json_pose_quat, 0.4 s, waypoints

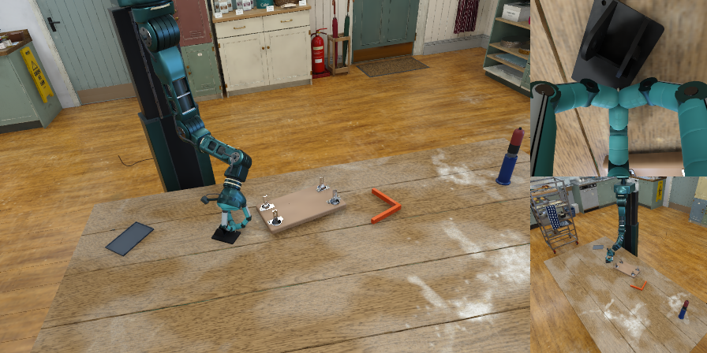R 432 -6 19, 16 -14 -98, -47 86 -19, 0, tips 0 -8 136, 7 4 136, -7 4 136. Base. Camera 1337 -311 870, -74 37 -56, 51 85 -11
{"arm": {"position": [0.432, -0.006, 0.019], "rotation": [0.059, -0.250, 0.963, -0.086], "gripper": 0.000, "thumb": [0.000, -0.008, 0.136], "index": [0.007, 0.004, 0.136], "middle": [-0.007, 0.004, 0.136]}, "base": [0.000, 0.000, 0.000]}

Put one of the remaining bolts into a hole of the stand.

{"arm": {"position": [0.432, -0.006, 0.017], "gripper": 0.001, "thumb": [0.000, -0.006, 0.135], "index": [0.005, 0.003, 0.135], "middle": [-0.005, 0.003, 0.135]}}
